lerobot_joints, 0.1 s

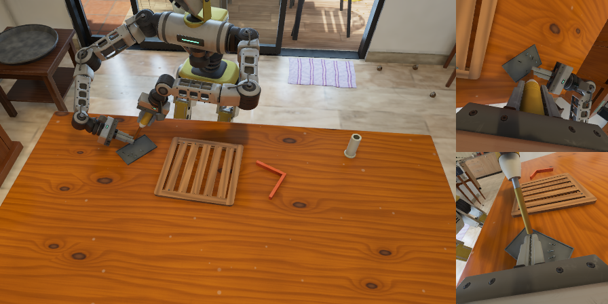R joints 62 46 -80 71 -40 73 -100, 457 -146 62, -22 85 -48, 97 25 0, 2. L joints 86 21 -83 101 -96 66 -80, 437 -70 179, 14 -48 -86, 31 -81 50, 31. Torso joints 355. Base. Camera 1267 555 1171, -61 -21 -77, -32 95 0
{"right_j1.pos": 61.9, "right_j2.pos": 46.1, "right_j3.pos": -80.3, "right_j4.pos": 71.0, "right_j5.pos": -40.4, "right_j6.pos": 73.1, "right_j7.pos": -99.8, "right_grip.pos": 1, "left_j1.pos": 86.1, "left_j2.pos": 21.0, "left_j3.pos": -83.5, "left_j4.pos": 100.7, "left_j5.pos": -95.6, "left_j6.pos": 65.8, "left_j7.pos": -79.9, "left_grip.pos": 28, "t1.pos": 355.2, "forward.pos": 0.0, "left.pos": 0.0, "turn_left.pos": 0.0}

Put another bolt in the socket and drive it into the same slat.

{"right_j1.pos": 62.2, "right_j2.pos": 46.0, "right_j3.pos": -80.3, "right_j4.pos": 71.1, "right_j5.pos": -40.5, "right_j6.pos": 73.2, "right_j7.pos": -99.5, "right_grip.pos": 0, "left_j1.pos": 86.0, "left_j2.pos": 20.3, "left_j3.pos": -83.8, "left_j4.pos": 100.2, "left_j5.pos": -96.1, "left_j6.pos": 65.8, "left_j7.pos": -79.6, "left_grip.pos": 19, "t1.pos": 355.3, "forward.pos": 0.0, "left.pos": 0.0, "turn_left.pos": 0.0}
